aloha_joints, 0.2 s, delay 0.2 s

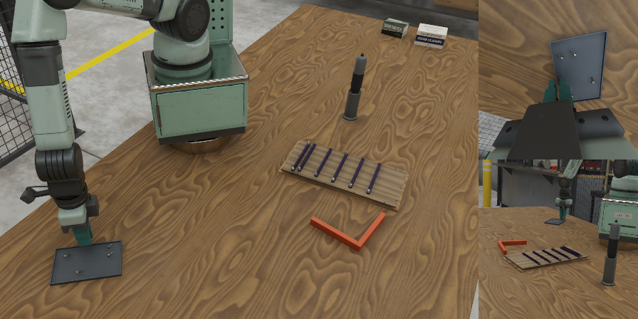R joints 52 58 17 105 -39 23 -92, 361 -320 32, 0 0 -100, 100 -6 0, 9. Camera 1068 -147 809, -74 19 -65, 24 97 1
[0.902, 1.012, 0.293, 1.836, -0.680, 0.395, -1.608, 0.10]

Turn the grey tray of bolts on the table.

[0.885, 1.043, 0.271, 1.826, -0.692, 0.366, -1.593, 0.10]
